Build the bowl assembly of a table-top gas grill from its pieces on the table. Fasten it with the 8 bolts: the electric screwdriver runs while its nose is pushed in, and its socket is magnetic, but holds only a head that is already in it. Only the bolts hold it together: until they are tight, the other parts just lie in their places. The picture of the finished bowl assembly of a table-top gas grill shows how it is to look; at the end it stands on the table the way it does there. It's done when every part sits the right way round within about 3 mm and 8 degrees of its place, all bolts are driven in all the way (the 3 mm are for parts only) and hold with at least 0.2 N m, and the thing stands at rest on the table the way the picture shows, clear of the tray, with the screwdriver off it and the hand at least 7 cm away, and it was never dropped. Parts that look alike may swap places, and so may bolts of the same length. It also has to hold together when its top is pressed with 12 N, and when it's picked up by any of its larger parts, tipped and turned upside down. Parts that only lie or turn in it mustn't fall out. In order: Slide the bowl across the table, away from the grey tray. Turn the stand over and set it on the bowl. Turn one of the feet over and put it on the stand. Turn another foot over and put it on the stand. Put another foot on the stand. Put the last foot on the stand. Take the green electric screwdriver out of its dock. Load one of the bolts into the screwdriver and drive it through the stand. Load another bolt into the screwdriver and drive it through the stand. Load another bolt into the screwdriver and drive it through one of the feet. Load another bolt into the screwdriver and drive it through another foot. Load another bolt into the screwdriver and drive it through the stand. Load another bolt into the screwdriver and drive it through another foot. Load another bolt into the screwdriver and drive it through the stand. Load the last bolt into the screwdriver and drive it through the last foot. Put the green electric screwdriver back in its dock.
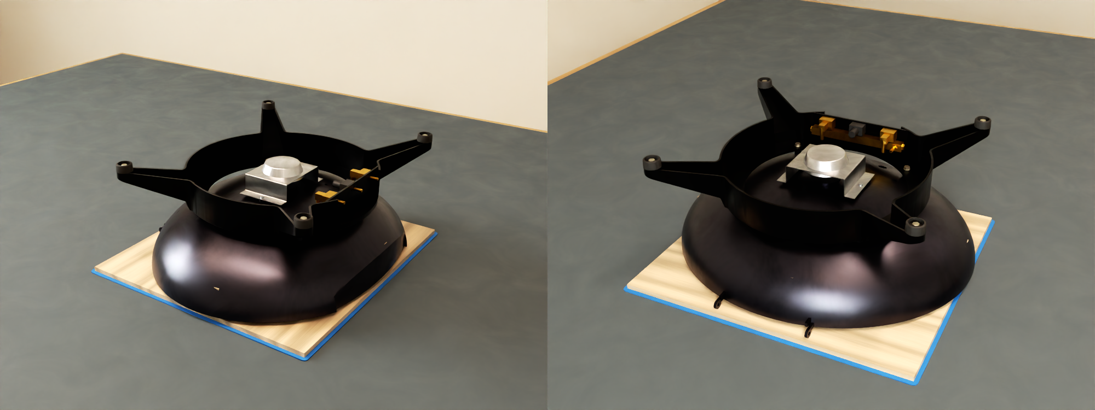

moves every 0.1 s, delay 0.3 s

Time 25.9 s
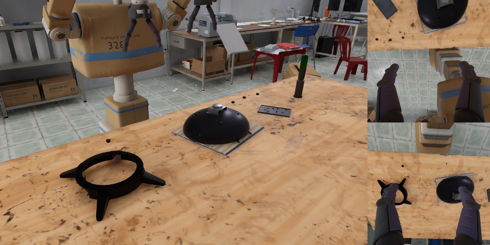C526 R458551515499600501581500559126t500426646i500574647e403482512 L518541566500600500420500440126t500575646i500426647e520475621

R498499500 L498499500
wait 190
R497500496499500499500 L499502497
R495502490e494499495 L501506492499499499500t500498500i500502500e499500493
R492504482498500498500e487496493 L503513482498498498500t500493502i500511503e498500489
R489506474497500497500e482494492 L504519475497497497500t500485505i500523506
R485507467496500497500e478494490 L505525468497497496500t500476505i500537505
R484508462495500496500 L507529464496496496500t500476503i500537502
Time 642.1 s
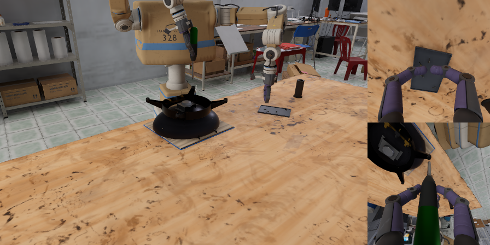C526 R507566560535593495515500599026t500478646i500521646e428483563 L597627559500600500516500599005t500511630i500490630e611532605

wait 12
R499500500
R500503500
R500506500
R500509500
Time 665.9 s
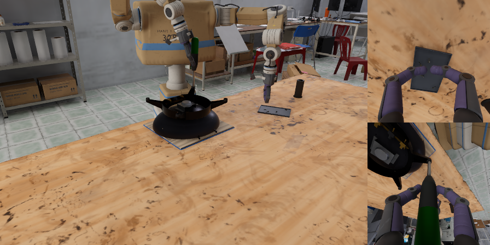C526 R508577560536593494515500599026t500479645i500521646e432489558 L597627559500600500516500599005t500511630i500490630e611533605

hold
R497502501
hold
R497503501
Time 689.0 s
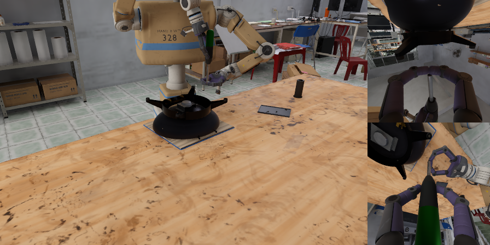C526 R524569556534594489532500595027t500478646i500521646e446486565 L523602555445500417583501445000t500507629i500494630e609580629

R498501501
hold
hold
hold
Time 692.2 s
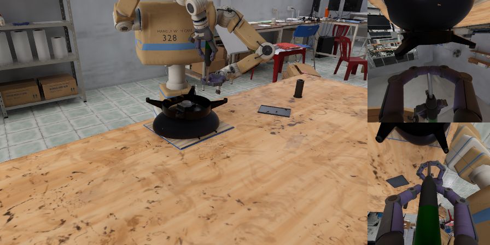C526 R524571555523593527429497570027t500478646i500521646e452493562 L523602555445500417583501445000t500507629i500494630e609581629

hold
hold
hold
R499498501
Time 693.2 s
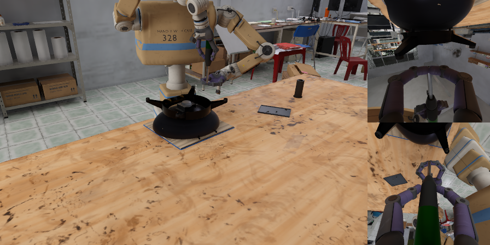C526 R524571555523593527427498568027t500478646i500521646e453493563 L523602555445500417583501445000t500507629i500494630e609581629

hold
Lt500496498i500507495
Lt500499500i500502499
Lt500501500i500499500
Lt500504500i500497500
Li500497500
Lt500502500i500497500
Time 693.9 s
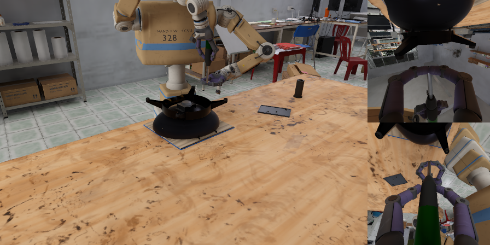C526 R524571555523593527427498568027t500478646i500521646e452493563 L523602555445500417583501445000t500507629i500494630e609580629

Li500498500
R498496501 Lt500501500
R498494501
R498491501
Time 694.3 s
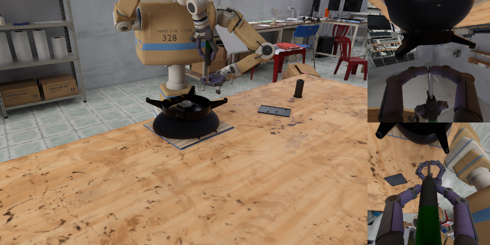C526 R524571555523593527427498568027t500478646i500521646e452493563 L523602555445500417583501445003t500511629i500491630e609581629

R498489501 Lt500500501
R498487501
R499488500
R499492500 Li500499501
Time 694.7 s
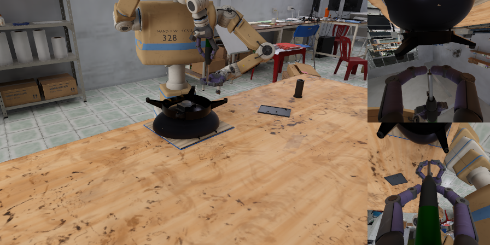C526 R524569555523593527427498568027t500478646i500521646e452492563 L523602555445500417583501445005t500511629i500490630e609581629

hold
hold
hold
hold
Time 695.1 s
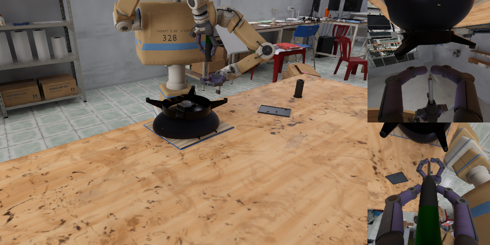C526 R524565555523593527427498568027t500478646i500521646e452491564 L523602555445500417583501445006t500511630i500489631e609581629

hold
hold
hold
hold
hold
Ri500461478
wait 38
R498495501 L501499503
R497492500500501500500 L504499506
R495487498500505500500 L511500508503500500500
R492483497500508500500 L520501510508500499500e518479509
R489481496500512500500 L531503509515499499500
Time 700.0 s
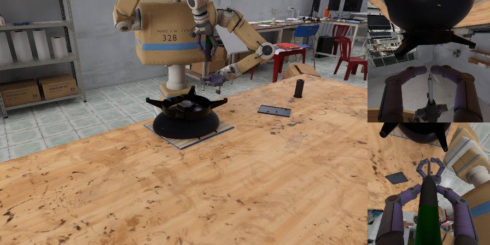C526 R524565555523593527427498568027t500478646i500521646e452491564 L524602555445500417583501445006t500511630i500489631e609580629

R486482494500516500500 L541505506521499498500
R484485493500518500500 L546507503525498498500
R483488492500519499500 L550507501528497497500
R482492493500519499500 L553508500529495497500
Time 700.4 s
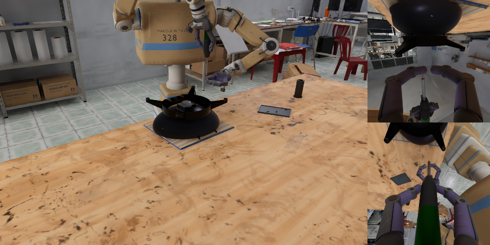C526 R522560553526594525434498576027t500478646i500521646e448487565 L532603558445510417584506446006t500511630i500489631e616573633

R482495493500519500500 L556508500529494496500
R483499493500519500500 L556508500530493495500
R483502493500518500500e483498498 L554508500529492495500e503468497
R483506493500519500500 L554508499530490494500
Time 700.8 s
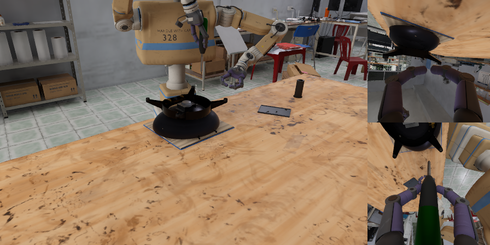C526 R517556550531593518453499588027t500478646i500521646e438484563 L549607559449537422586520453006t500511630i500489631e627552642

R483508493500519500500 L553508498529489493500
R483512494500518500500 L553508498528489492500
R483515494500518500500 L554507499527488491500
R485520495500516500500 L554506499527487490500
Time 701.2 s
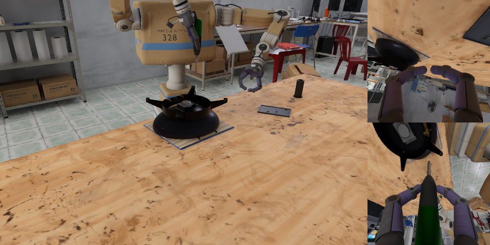C526 R510557547535593509478499598027t500478646i500521646e429484562 L572612559459567438591530473006t500511630i500489631e629539644

R487524496500513500500 L553507498526487489500e483483450
R491524498499508500500 L549508497524487489500
R495521499499504500500e502510494 L546509497522487489500
R497517501500502500500 L538512499518489490500
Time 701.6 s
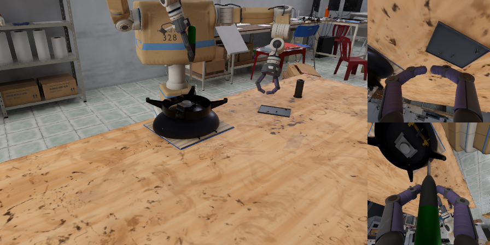C526 R504564543536593499507499600027t500478646i500521646e424486560 L598617559478591466597524502006t500511630i500489631e627533633

R498510501 L527512500513493492500
R499503502 L515511500508496494500
L506510500
L500506501
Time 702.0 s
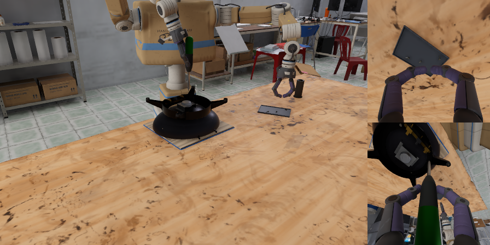C526 R502574542536593495515499599027t500478646i500521646e423490557 L618622559494600493597508524006t500511630i500489631e618531614

R498498501 L499501501500500499500
hold
hold
hold
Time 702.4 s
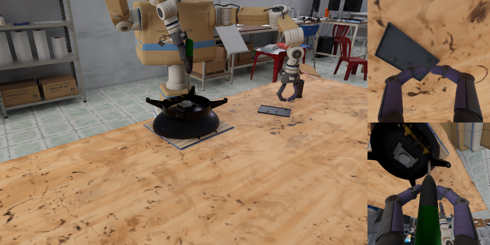C526 R502576542536593495515499599027t500478646i500521646e424490556 L622626558499600500596501528006t500511630i500489631e614533608

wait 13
R499498501
R499501501
R499505500500500499500
R498510500499500498500
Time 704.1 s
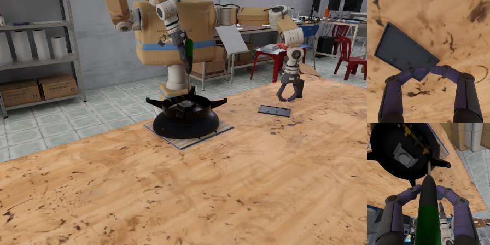C526 R502576542536593495515499599027t500478646i500521646e423490556 L622626558499600500596501528006t500511630i500489631e614533608

R498512500
R498512501
R499512501
R499510501
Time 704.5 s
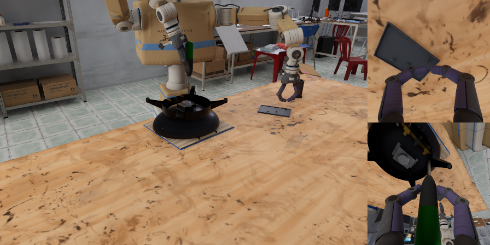C526 R502579542537593495515499599027t500478646i500521646e423492555 L622626558499600500596501528006t500511630i500489631e614533608

R498508500e504504497
R498504500
R498501500
hold
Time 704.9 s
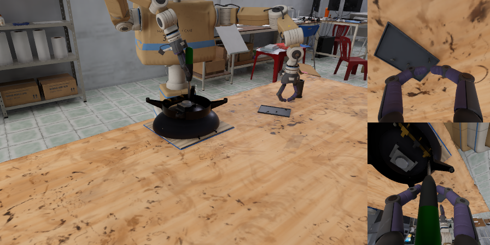C526 R502584542537593495515499599027t500478646i500521646e424495552 L622626558499600500596501528006t500511630i500489631e614533608

hold
hold
hold
R499498501
hold
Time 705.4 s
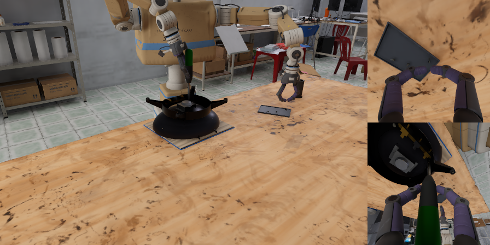C526 R502586542537593495515499599027t500478646i500521646e425496552 L622626558499600500596501528006t500511630i500489631e614533608

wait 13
R497498502
hold
R497499501
hold
R498500501
R498500502
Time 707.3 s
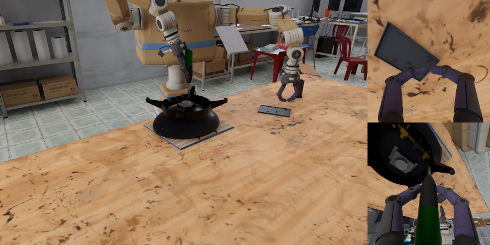C526 R501586542538593495515500599027t500478646i500521646e425496552 L622626558499600500596501528006t500511630i500489631e614533608

hold
hold
hold
hold
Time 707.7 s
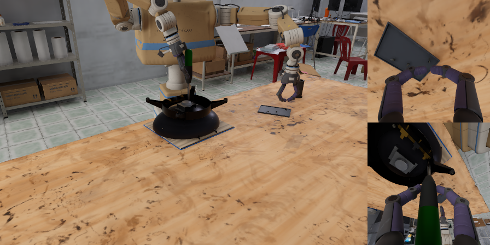C526 R501587542538592495515500599027t500478646i500521646e425496552 L622626558499600500596501528006t500511630i500489631e614533608

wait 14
R499499501
R499497501
R499496501
hold
hold
R498498502
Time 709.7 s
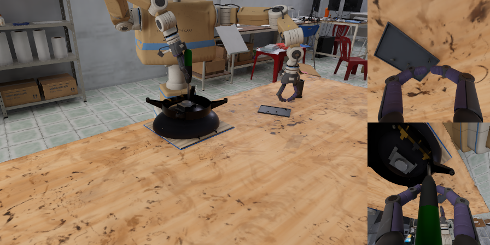C526 R501586542537593495515499599027t500478646i500521646e425496552 L622626558499600500596501528006t500511630i500489631e614533608

R498499502
R498500501
R498500500
hold
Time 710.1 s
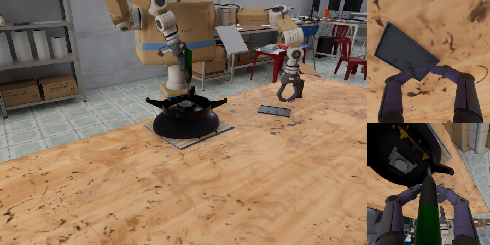C526 R501586542537593495515499599027t500478646i500521646e424496552 L622626558499600500596501528006t500511630i500489631e614533608

hold
R499500501
hold
hold
hold
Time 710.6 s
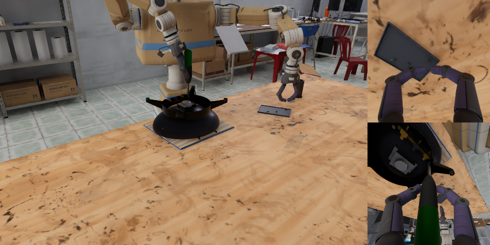C526 R501587542538593495515499599026t500478646i500521646e424496552 L622626558499600500596501528006t500511630i500489631e614533608

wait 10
R498497501
R499496501
R499496500
R500496500
R499497500
R499499501
R499500501
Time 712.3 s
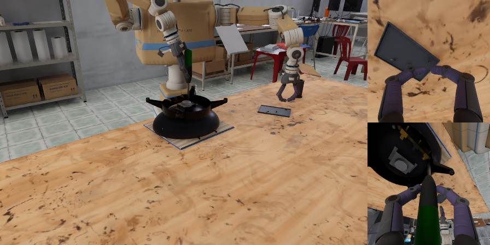C526 R501586542537593495515499599027t500478646i500521646e424496552 L622626558499600500596501528006t500511630i500489631e614533608

R499500501
hold
hold
hold
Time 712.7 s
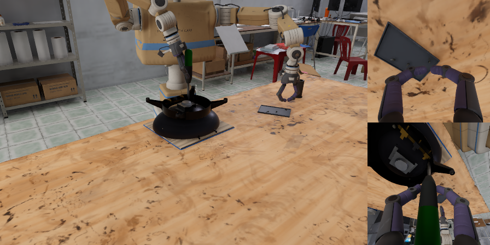C526 R501586542537593495515499599027t500478646i500521646e425496552 L622626558499600500596501528006t500511630i500489631e614533608

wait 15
R499496501
hold
R499496500
hold
R499499500
hold
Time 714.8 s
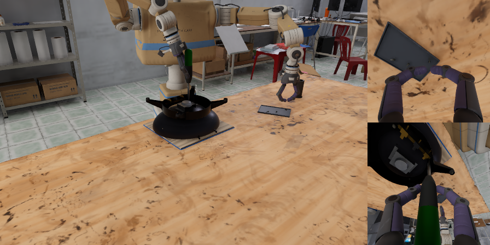C526 R501586542537593495515499599027t500478646i500521646e425496552 L622626558499600500596501528006t500511630i500489631e614533608

R499500501
R499500501
hold
hold
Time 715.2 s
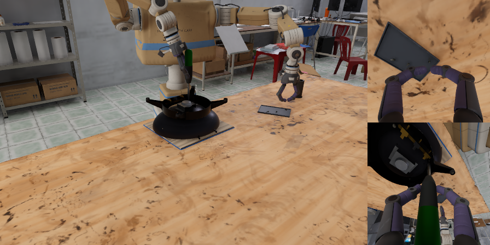C526 R501586542537593495515499599027t500478646i500521646e425496552 L622626558499600500596501528006t500511630i500489631e614533608

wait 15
R498498501
hold
R497499501
hold
R498500500
R498500500
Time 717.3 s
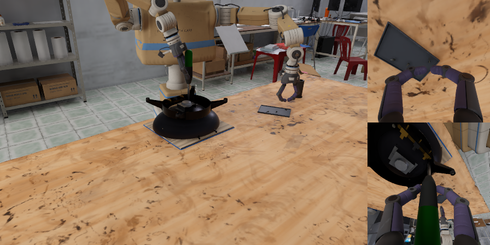C526 R501587542537593495515499599027t500478646i500521646e425496552 L622626558499600500596501528006t500511630i500489631e614533608

R498500501
hold
hold
hold
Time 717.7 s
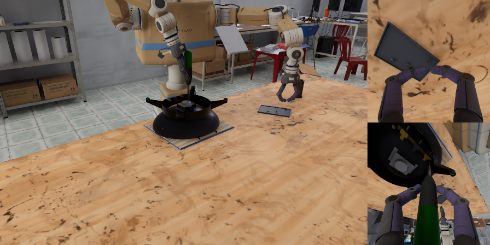C526 R501588542537593495515499599027t500478646i500521646e425497551 L622626558499600500596501528006t500511630i500489631e614533608

hold
hold
hold
R499498501
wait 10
R498497500
hold
R498496500
hold
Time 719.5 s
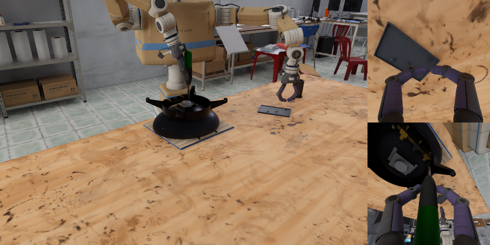C526 R501588542537593495515499599027t500478646i500521646e425497551 L622626558499600500596501528006t500511630i500489631e614533608

R498497501
R498499501
R499500501
R499500501
